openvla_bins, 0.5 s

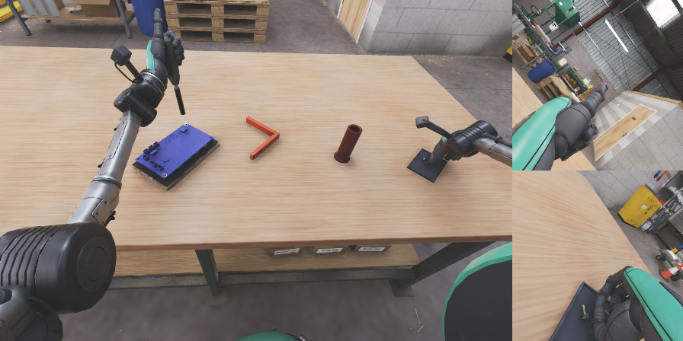R 539 -30 734, 2 58 81, 67 -61 42, 0, tips 17 42 104, 20 52 105, 7 43 67, -10 40 60, -21 40 54. L -160 -316 574, 78 -55 30, 62 70 -35, 0, tips 67 -95 80, 22 -41 77, 5 -36 72, -11 -35 70, -29 -44 75. Base. Head -18 42. Camera 516, 4 -65 -76

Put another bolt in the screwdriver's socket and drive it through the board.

128 129 129 128 128 128 0 128 129 128 128 127 128 128 129 126 128 129 126 128 129 126 128 128 128 128 128 128 1 128 128 128 128 128 128 128 128 128 128 128 128 128 128 128 128 128 128 128 128
